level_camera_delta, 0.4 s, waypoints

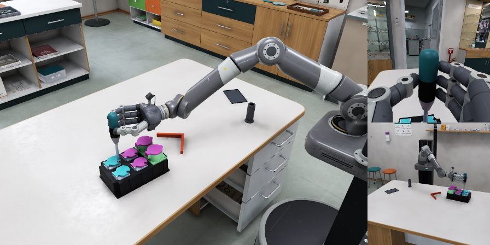R -240 664 926, -86 0 -50, -50 0 86, 29, tips 0 -29 176, 30 24 178, 0 24 178, -30 24 178. Base. Camera 915, 1 57 82, 100 -1 0

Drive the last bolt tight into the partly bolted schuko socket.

R501509498500500500485t500525491i500486495m500486495r500486495
